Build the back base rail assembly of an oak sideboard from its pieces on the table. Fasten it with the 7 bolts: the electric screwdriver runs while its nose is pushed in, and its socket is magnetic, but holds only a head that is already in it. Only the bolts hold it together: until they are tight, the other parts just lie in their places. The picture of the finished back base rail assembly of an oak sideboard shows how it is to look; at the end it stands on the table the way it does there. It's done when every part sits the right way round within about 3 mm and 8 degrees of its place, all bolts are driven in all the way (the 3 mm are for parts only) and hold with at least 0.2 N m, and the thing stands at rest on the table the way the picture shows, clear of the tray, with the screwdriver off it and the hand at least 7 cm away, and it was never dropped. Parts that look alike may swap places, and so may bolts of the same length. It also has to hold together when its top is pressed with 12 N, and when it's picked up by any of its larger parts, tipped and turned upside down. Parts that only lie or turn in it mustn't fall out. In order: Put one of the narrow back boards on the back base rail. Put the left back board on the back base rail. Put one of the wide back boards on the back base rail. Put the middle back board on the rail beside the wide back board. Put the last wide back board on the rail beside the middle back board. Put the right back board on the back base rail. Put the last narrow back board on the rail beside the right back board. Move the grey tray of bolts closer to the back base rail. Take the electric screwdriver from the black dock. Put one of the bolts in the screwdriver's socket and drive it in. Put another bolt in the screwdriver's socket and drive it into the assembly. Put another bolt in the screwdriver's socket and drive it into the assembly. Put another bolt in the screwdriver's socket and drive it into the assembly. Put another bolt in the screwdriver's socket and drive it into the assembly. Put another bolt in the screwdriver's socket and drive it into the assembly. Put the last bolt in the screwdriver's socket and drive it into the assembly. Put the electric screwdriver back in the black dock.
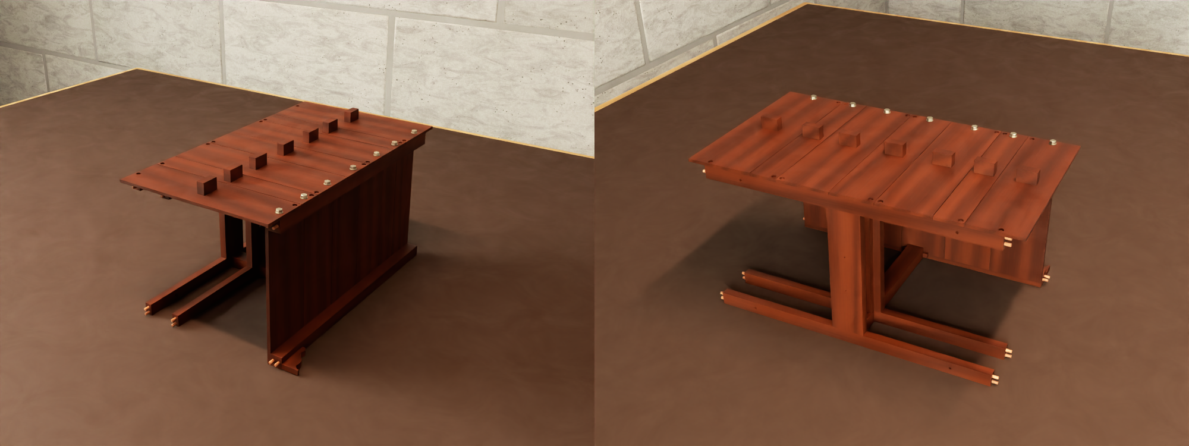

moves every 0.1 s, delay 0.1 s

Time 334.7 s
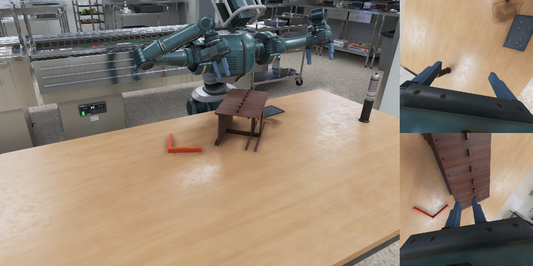C527 R521589554533589469588459476025e437576577 L638589618507591459446538575110e666575698

B494515532
B490521545
B488526555
L500500500 B486530564
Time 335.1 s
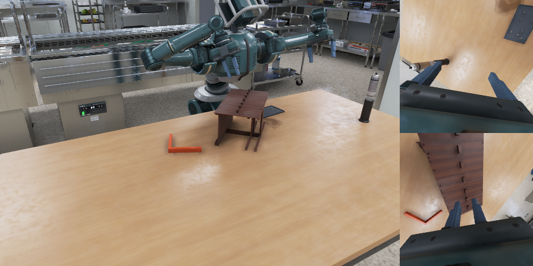C527 R535589558536589472590459484025e449576574 L646589631510591460440538570110e667575714

B485533569
B484535574
B484535574
B484534573
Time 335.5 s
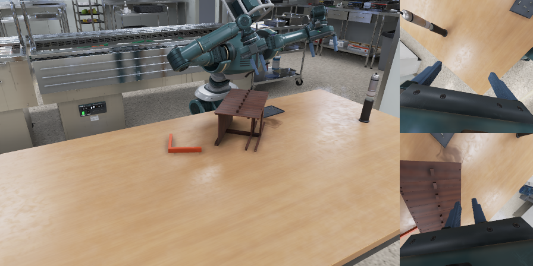C527 R566589573540589480591459502025e479575572 L660589666518591463427538557110e665575751

B485531567
B487527560
B490523550
B492518539
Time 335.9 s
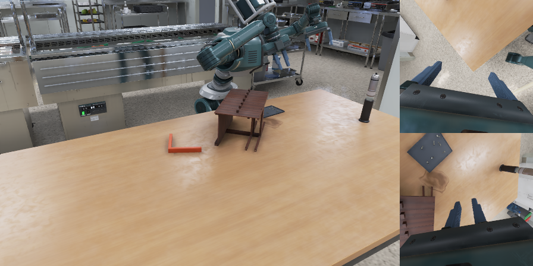C527 R594589594543589488589459520025e508575575 L667589704525591467417538541110e654575789

B495512526
B498506513
B501503508
B504505516
